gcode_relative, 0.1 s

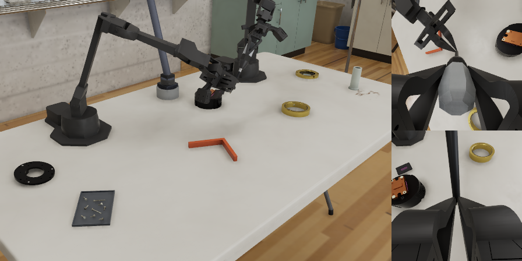R 367 -13 135, -2 71 -70, 100 4 1, 2. L 360 84 256, 5 -57 -82, -71 56 -43, 33. Camera 1310 -1138 703, -63 63 -45, 70 71 2

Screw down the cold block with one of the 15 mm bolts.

T1 G91 G1 X0.0 Y0.0 Z0.0 A0.0 B0.0 C0.0 S0.0
T2 G91 G1 X0.0 Y0.0 Z0.0 A-0.1 B0.9 C1.2 S28.7
